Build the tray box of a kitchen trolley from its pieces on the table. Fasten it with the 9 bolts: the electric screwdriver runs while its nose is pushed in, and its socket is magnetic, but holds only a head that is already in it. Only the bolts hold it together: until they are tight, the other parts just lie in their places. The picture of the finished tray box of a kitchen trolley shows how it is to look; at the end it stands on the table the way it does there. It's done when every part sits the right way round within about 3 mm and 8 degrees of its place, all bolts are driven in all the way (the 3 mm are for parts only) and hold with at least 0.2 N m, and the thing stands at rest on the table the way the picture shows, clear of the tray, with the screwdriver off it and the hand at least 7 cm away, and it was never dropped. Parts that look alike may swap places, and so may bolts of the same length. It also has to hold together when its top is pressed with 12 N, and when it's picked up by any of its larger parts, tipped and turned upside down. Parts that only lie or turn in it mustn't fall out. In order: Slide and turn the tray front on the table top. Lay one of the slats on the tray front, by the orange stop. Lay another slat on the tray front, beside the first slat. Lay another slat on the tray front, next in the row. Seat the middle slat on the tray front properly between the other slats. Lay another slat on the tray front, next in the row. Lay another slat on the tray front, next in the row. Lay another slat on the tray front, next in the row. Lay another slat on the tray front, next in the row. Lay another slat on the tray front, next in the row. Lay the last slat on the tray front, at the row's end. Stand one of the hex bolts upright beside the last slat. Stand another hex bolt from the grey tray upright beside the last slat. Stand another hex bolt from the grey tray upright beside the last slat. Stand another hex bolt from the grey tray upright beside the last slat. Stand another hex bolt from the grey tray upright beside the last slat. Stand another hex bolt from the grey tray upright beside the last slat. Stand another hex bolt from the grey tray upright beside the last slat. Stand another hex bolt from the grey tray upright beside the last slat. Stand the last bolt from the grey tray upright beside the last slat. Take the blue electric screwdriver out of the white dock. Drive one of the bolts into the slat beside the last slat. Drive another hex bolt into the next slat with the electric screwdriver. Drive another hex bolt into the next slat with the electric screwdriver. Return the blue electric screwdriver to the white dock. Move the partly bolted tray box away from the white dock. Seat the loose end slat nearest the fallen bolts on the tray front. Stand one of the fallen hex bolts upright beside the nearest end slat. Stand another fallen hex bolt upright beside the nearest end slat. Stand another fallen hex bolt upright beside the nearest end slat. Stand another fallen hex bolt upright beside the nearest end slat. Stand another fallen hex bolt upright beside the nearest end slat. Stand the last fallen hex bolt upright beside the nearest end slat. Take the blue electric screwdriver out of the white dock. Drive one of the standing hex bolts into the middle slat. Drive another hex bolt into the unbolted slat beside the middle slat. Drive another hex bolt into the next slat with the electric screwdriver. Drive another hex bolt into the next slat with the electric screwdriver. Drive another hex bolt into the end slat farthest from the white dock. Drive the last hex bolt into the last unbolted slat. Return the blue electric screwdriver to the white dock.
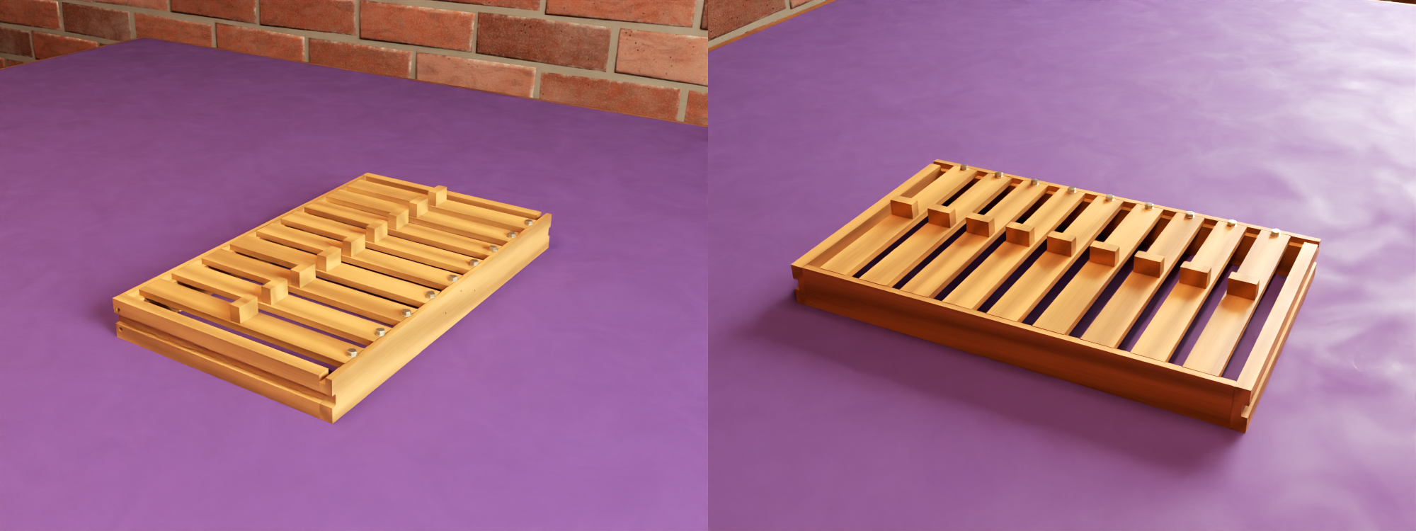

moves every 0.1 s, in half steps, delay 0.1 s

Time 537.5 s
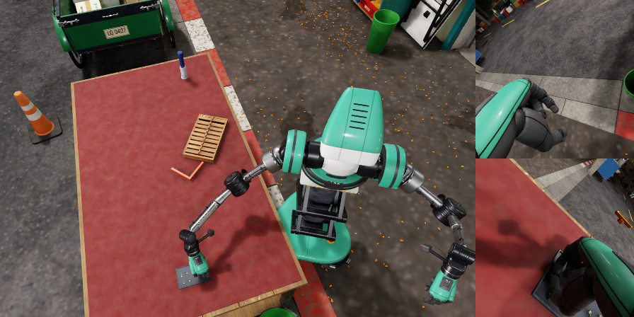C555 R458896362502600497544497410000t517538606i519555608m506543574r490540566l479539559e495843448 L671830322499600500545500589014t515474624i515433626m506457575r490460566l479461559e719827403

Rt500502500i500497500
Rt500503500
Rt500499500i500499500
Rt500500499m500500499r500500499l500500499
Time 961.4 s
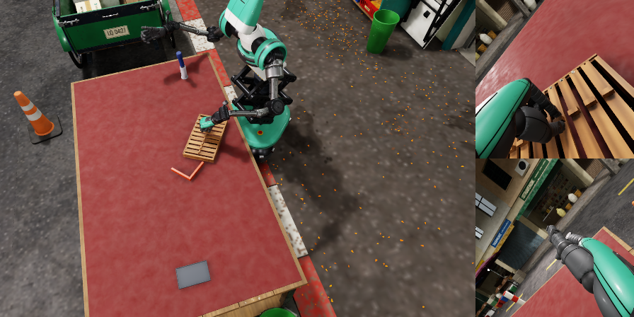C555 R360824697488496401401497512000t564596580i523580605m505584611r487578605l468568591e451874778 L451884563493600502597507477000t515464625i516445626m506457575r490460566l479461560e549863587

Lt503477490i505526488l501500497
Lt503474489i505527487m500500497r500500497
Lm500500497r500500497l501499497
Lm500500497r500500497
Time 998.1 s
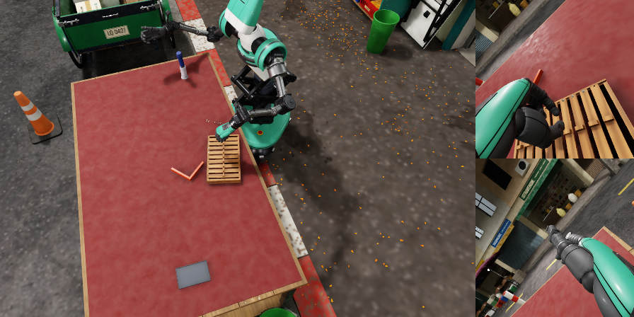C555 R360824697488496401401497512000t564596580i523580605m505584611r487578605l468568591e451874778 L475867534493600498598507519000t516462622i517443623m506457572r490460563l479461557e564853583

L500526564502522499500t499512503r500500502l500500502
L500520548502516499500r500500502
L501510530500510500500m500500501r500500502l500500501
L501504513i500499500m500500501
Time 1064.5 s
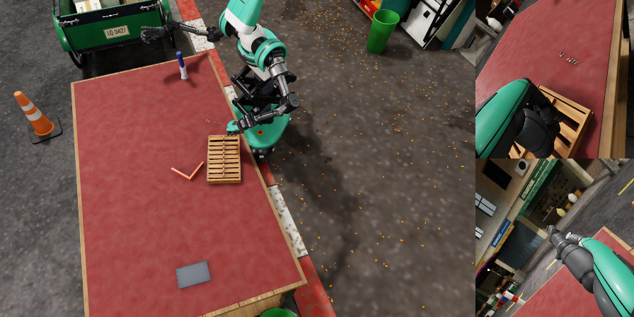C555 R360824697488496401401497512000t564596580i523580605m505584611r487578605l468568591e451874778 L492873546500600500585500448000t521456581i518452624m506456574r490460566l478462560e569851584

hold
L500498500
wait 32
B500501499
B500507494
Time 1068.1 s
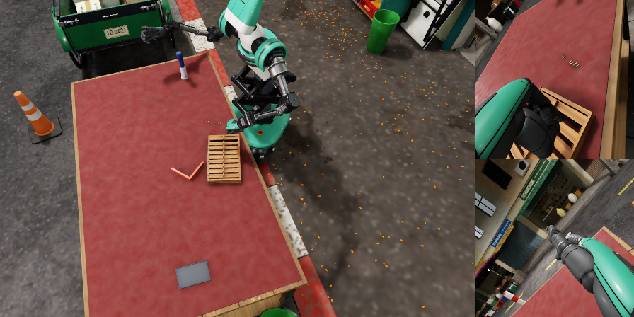C555 R360824697488496401401497512000t564596580i523580605m505584611r487578605l468568591e451874778 L492871547500600500585500448000t521456581i518452624m506456574r490460566l478462560e569850583

B501517487
B502528479
B503537473
B503545466
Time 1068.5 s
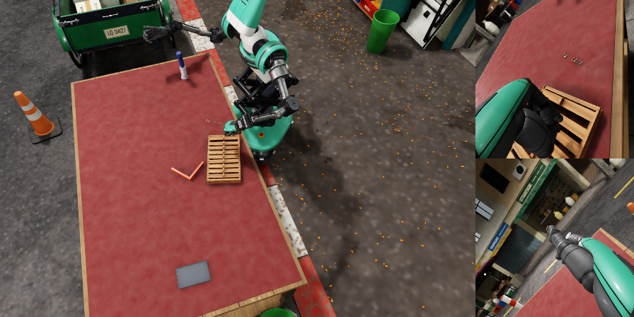C555 R364824698483496402402497517000t564596580i523580605m505584611r487578605l468568591e457874775 L489870541500600500583500444000t521456581i518452624m506456574r490460566l478462560e568850576

B504551461
B505556456
B505560454
B505563452
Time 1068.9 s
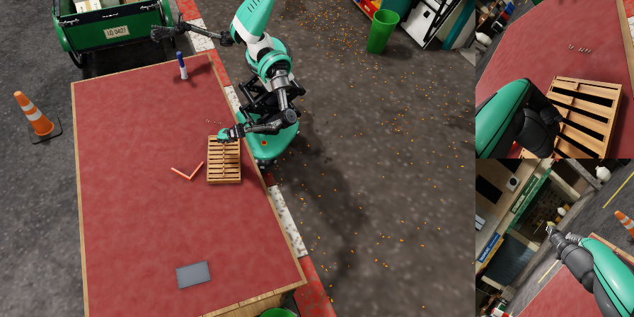C555 R375824698471496404404497529000t564596580i523580605m505584611r487578605l468568591e475874764 L480870528500600500575500434000t521456581i518452624m506456574r490460566l478462560e562850554

B505563452
B505562453
B505558455
B505553459
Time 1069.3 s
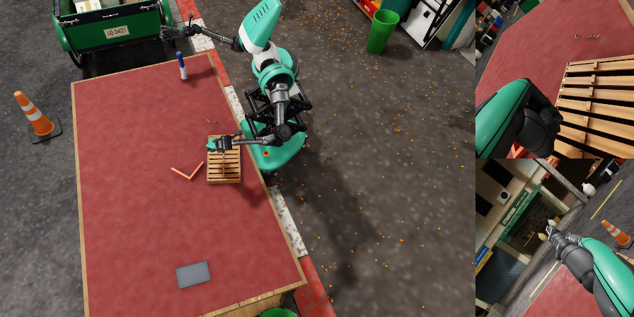C555 R388824697458496409409497542000t564596580i523580605m505584611r487578605l468568591e497874748 L467871513500600500565500424000t521456581i518452624m506456574r490460566l478462560e553850527

B504547464
B502539470
B501530477
B501520485
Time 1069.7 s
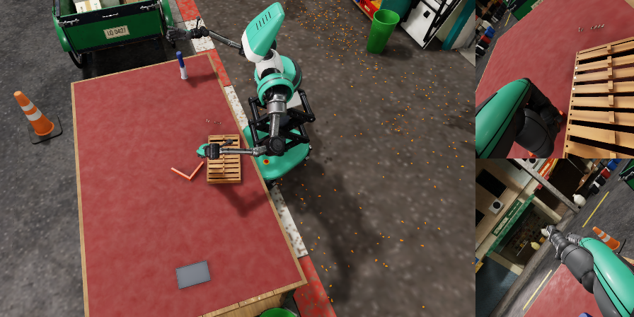C555 R396824694449497414414497551000t564596580i523580605m505584611r487578605l468568591e511874734 L457871504501600500557500418000t521456581i518452624m506456574r490460566l478462560e542850508

B501510492
B499505496
B497508494
B494515489
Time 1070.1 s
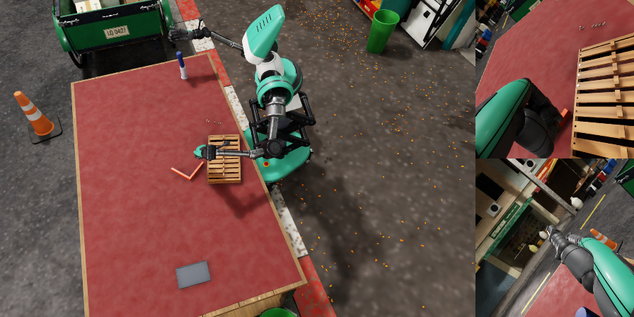C555 R398825695447496415416497553000t564596580i523580605m505584611r487578605l468568591e515874729 L454871503501600500555500417000t521456581i518452624m506456574r490460566l478462560e539850503

B491522483
B489528477
B487534472
B485540468
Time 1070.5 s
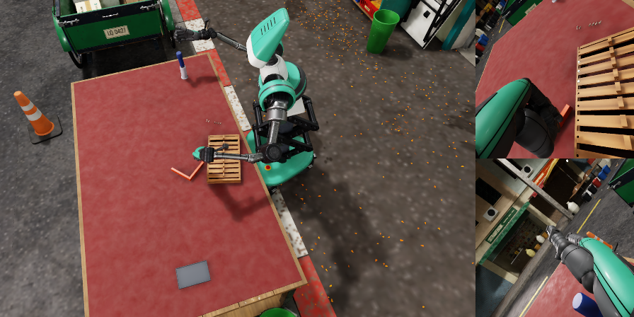C555 R408824694442496419419497558000t564596580i523580605m505584611r487578605l468568591e525874723 L453870499500600500550500414000t521456581i518452624m506456574r490460566l478462560e538850496

B483544464
B482548461
B482550460
B481551459
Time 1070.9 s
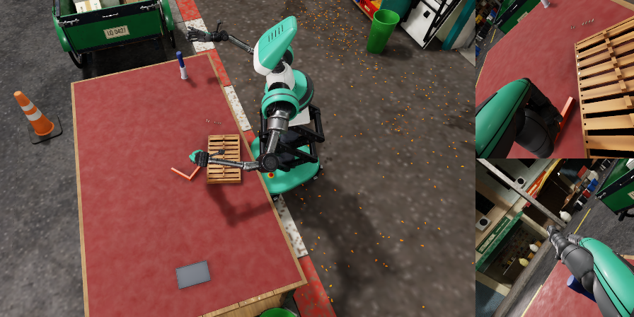C555 R426824692433496426426497567000t564596580i523580605m505584611r487578605l468568591e544874709 L449870493500600500540500408000t521456581i518452624m506456574r490460566l478462560e533850481

B481552458
B481551459
B482549461
B483546463
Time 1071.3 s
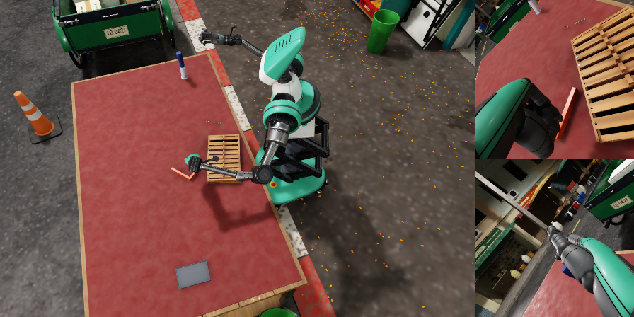C555 R446824687425496434434497575000t564596580i523580605m505584611r487578605l468568591e565874689 L444871487500600500529500404000t521456581i518452624m506456574r490460566l478462560e526850465

B485542466
B486537470
B488531475
B490525480
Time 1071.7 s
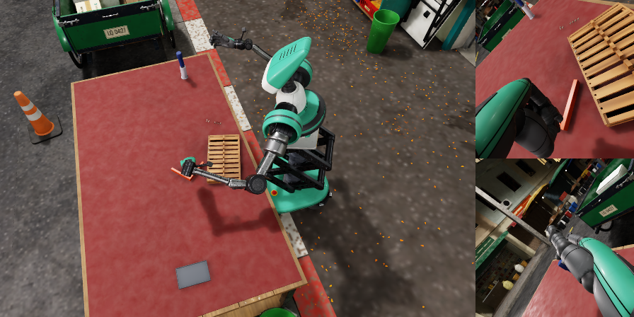C555 R460824681418496442442497582000t564596580i523580605m505584611r487578605l468568591e580874671 L439871482500600500519500402000t521456581i518452624m506456574r490460566l478462560e518850452

B493518486
B496510491
B498504496
B496504495
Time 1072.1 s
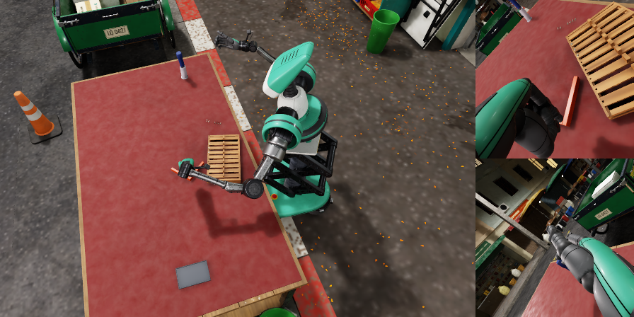C555 R466824679416496445445497584000t564596580i523580605m505584611r487578605l468568591e586874662 L437871481500600500515500401000t521456581i518452624m506456574r490460566l478462560e514850447

B490509490
B484515484
B479520479
B474525473
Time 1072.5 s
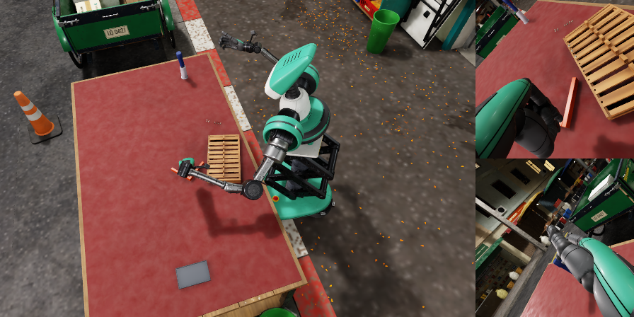C555 R474824678414496448448497586000t564596580i523580605m505584611r487578605l468568591e592874657 L438870481500600500512500401000t521456581i518452624m506456574r490460566l478462560e514850444

B470529467
B467533463
B463537460
B461539458
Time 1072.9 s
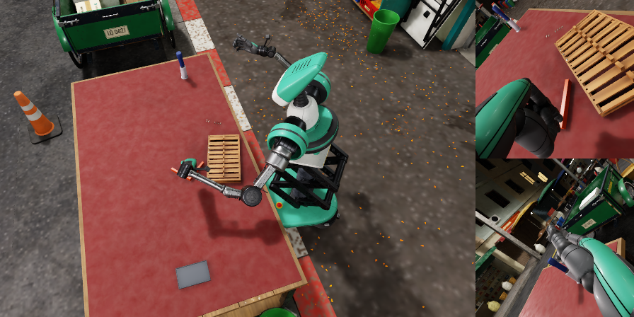C555 R496824672410496457457497590000t564596580i523580605m505584611r487578605l468568591e611874641 L440870480500600500502500400000t521456581i518452624m506456574r490460566l478462560e512850436

B460540457
B460540457
B460539457
B462538459
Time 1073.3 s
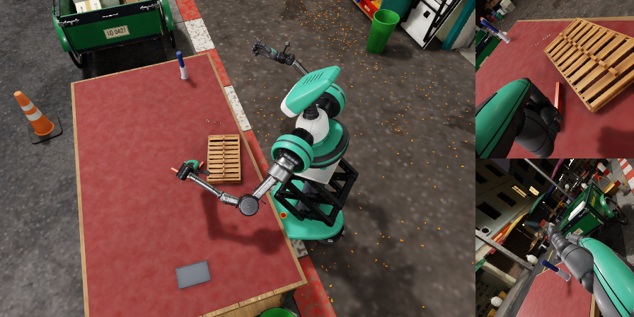C555 R524824660405496469470497595000t564596580i523580605m505584611r487578605l468568591e633874615 L443870477500600500489500401000t521456581i518452624m506456574r490460566l478462560e509850424

B464536461
B467532465
B471528469
B476523474
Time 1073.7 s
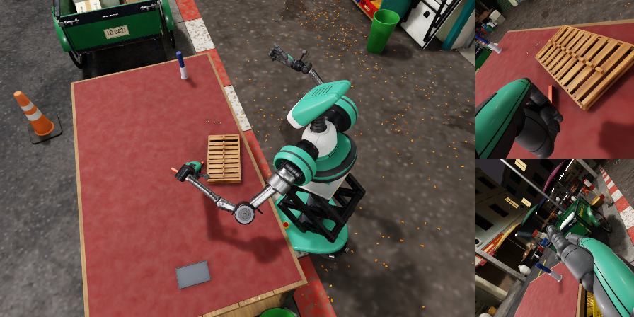C555 R546824647402496480480497598000t564596580i523580605m505584611r487578605l468568591e650874589 L445871474500600500478500403000t521456581i518452624m506456574r490460566l478462560e505850415

B481518480
B487512486
B493507492
hold
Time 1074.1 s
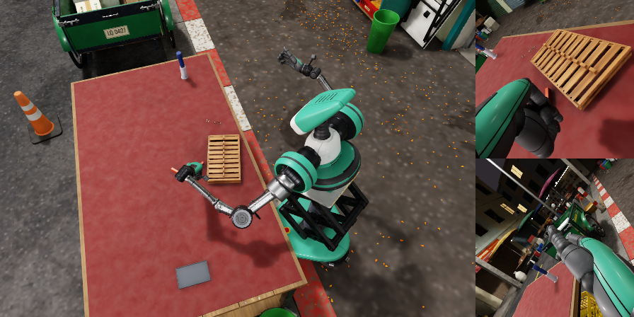C555 R557824641401496486486496599000t564596580i523580605m505584611r487578605l468568591e658874575 L446870473500600500472500404000t521456581i518452624m506456574r490460566l478462560e502850410

hold
hold
hold
hold
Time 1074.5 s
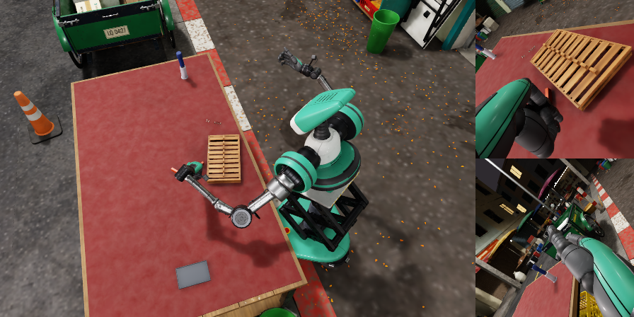C555 R557824641401496486486497599000t564596580i523580605m505584611r487578605l468568591e659874574 L446871474500600500472500404000t521456581i518452624m506456574r490460566l478462560e501850410

hold
L500500500
hold
hold
hold
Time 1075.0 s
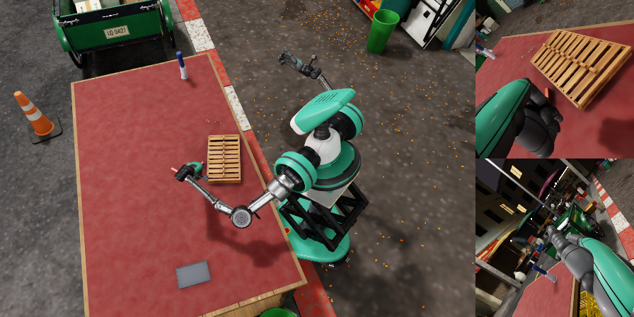C555 R557824641401496486486497599000t564596580i523580605m505584611r487578605l468568591e659874574 L446871474500600500472500404000t521456581i518452624m506456574r490460566l478462560e502850410

hold
Lt500499502i499496501
Lt499503520i498481504
Lt496521539i497463504
Lt495545539i498452500
Lt496548521i500460495l501499500
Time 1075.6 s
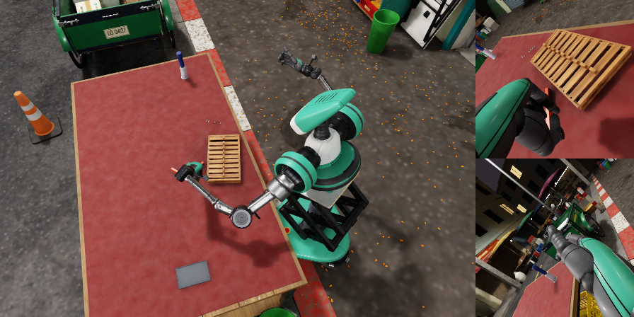C555 R557824641401496486486497599000t564596580i523580605m505584611r487578605l468568591e659874574 L446871474500600500472500404011t518467612i515426629m506456574r490460566l478462560e502850410

Lt498534504
Lt499516498i500489497
Lt500507498
Lt500503499
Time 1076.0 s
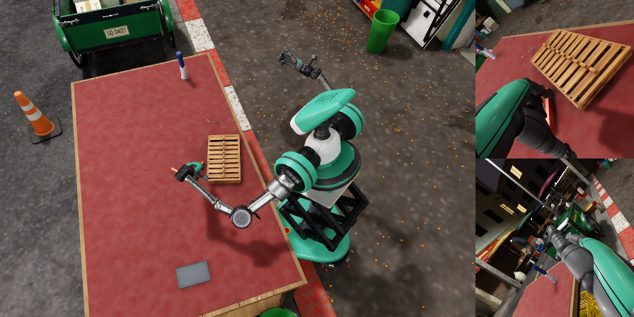C555 R557824641401496486486497599000t564596580i523580605m505584611r487578605l468568591e659874574 L446871474500600500472500404069t515511623i515396624m506456574r490460566l479461560e502850410

L501500502t500496501i500504501
L503500512500498500500t500489501i500511501
L506502527500494500500t500485501i500512501
L508504546500488500500t500488497i500509498
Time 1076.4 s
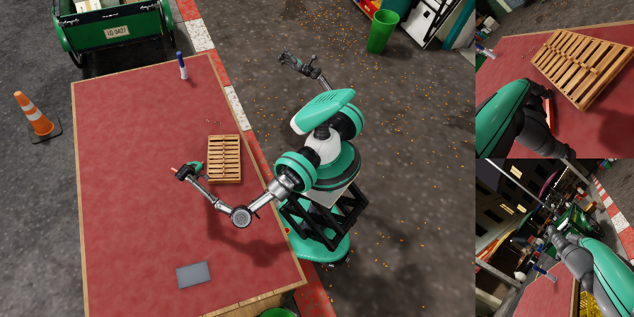C555 R557824641401496486486497599000t564596580i523580605m505584611r487578605l468568591e659874574 L447871476500600500473500404058t515504625i515405626m506456574r490460566l479461560e501850410

L512508565500482500500t500490492i500510490
L513510583503478501500t500488483i500513482
L516512595503476501500t500491486i501510485
L516512599503476501500t500490490i501509492
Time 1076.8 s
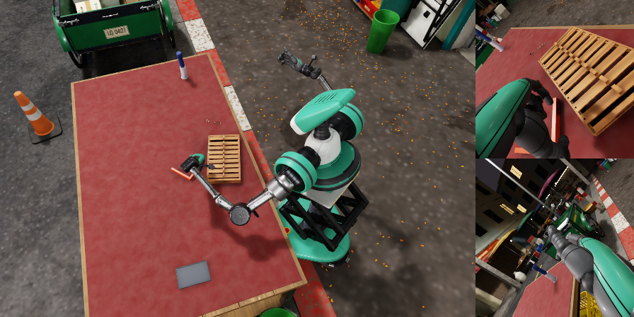C555 R557824641401496486486497599000t564596580i523580605m505584611r487578605l468568591e659874574 L449873491501600500487500401033t516487612i515421611m506456574r490460566l479461560e500853414

L517510601503474501500t501489497i501510499
L517510601503474501500t501490499i501512500
L519510600503474501500t501491500i501512500
L519510600501474502500i501505500
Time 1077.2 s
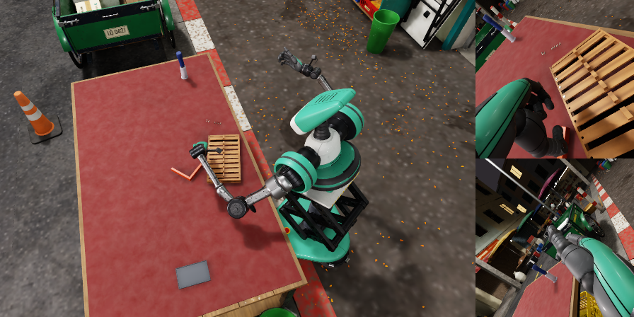C555 R557824641401496486486497599000t564596580i523580605m505584611r487578605l468568591e659874574 L453875513501600501505501400015t517475607i517434608m506456574r490460566l479461560e498858425

L519510600501474502500t501496500i501505500
L519510600503474501500t500494500
L519510600503474501500t499503499i500504499
L519510600501474502500t500500498i501505498m500500498r500499498l500500498
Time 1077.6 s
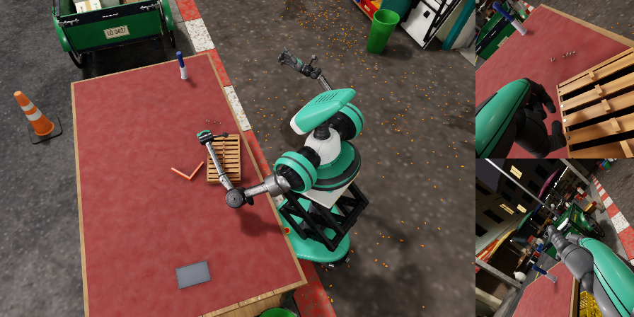C555 R557824641401496486486497599000t564596580i523580605m505584611r487578605l468568591e659874574 L456878534501600501524501403004t517468607i518440608m506456574r490460566l479461560e497861440

L519510600502474503500t501497497i501507496m500500497r500500497l500500497
L518510598502474503500t501494498i501506497m500500497r500500497l501500497
L518512598501474502500t501495498m500500497r500500497l501499497
L518512598503474501500t500500502i499494503m500500502r500500502l500500502
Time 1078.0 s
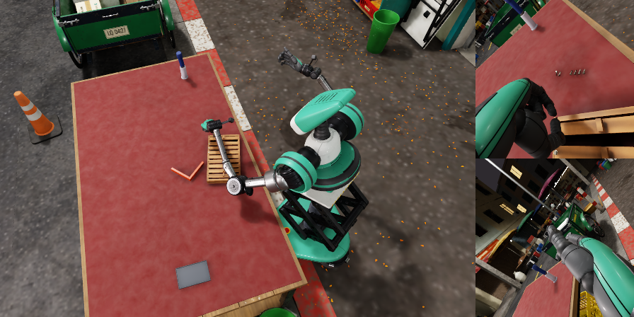C555 R557824641401496486486497599000t564596580i523580605m505584611r487578605l468568591e659874574 L460880556499600502542502409000t518465604i519447605m506457571r490460562l479461557e498862457

L517512597503476501500r500499503l500501503
L515510586501478502500
L511508572500480504500m500500502r500500502
L508506551501486502500l500500501
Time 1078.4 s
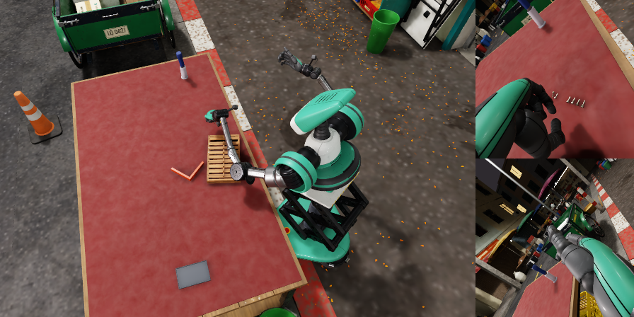C555 R557824641401496486486497599000t564596580i523580605m505584611r487578605l468568591e659874574 L463882576499600502557502418002t518466606i518441608m506457573r490459565l479461559e502859475

L505506529501492502500
L501502513
hold
hold
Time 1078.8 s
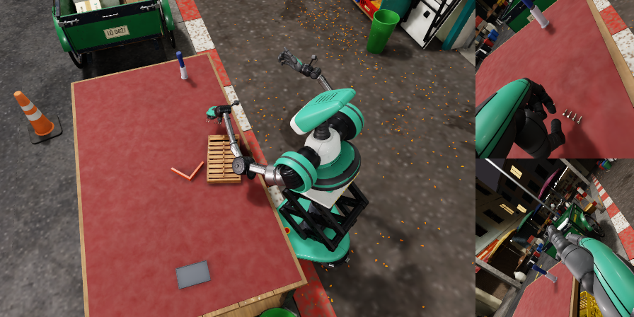C555 R557824641401496486486497599000t564596580i523580605m505584611r487578605l468568591e659874574 L464883582498600503561503421002t518466606i518441608m506457574r490460566l479461560e505857482

hold
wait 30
L503504501t500502500i500498500
L506514503
L513526506500504500500
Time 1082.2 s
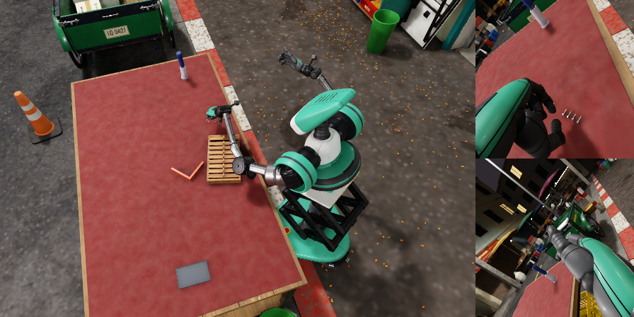C555 R557824641401496486486497599000t564596580i523580605m505584611r487578605l468568591e659874574 L465883582498600503561504421004t518467606i518440608m506457574r490460566l479461560e505857482

L518540511502506499500
L519546512502506499500
L514540508500504500500
L507528505500502500500
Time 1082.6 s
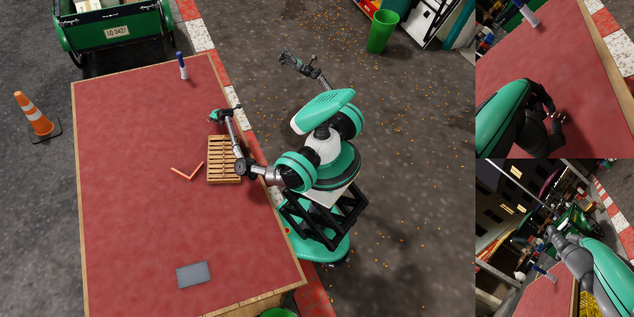C555 R557824641401496486486497599000t564596580i523580605m505584611r487578605l468568591e659874574 L468892584498600503558503419005t518468606i518439608m506457574r490460566l479461560e507860482

L504518502
hold
L500502500
hold
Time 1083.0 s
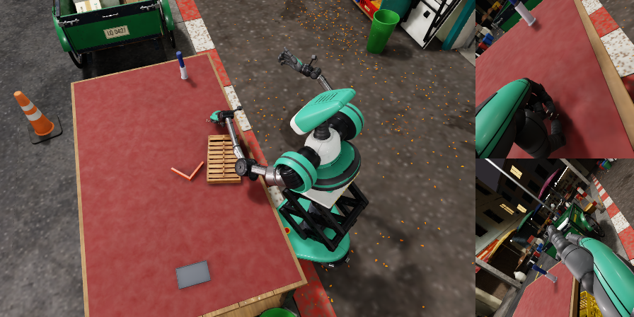C555 R557824641401496486486497599000t564596580i523580605m505584611r487578605l468568591e659874574 L469895584498600503558503418005t518468606i518439608m506457574r490460566l479461560e508862483

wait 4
L500502500
hold
L502502499
L502502499
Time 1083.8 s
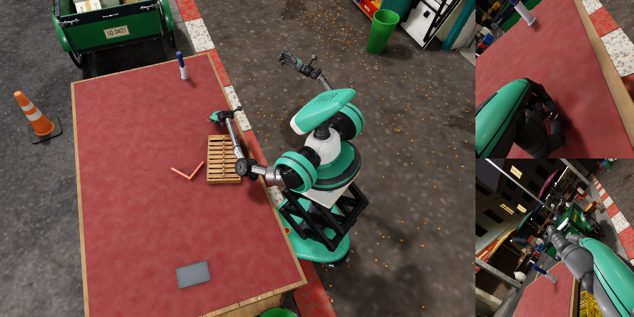C555 R557824641401496486486497599000t564596580i523580605m505584611r487578605l468568591e659874574 L469896585498600503558504418005t518468606i518439608m506457574r490460566l479461560e508862483

hold
L500502500
Li499499500
L500500500
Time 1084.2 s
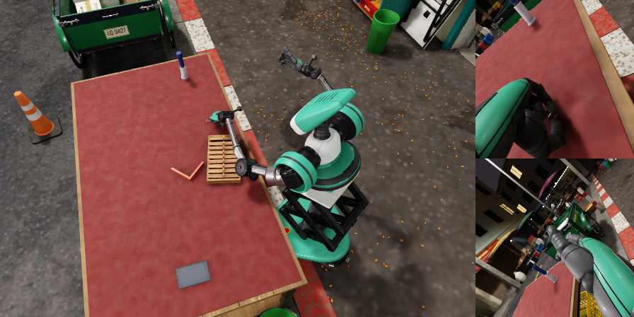C555 R557824641401496486486497599000t564596580i523580605m505584611r487578605l468568591e659874574 L469896585498600503558504418005t518468606i518439607m506457574r490460566l479461560e508862483

Li499499501
hold
hold
hold
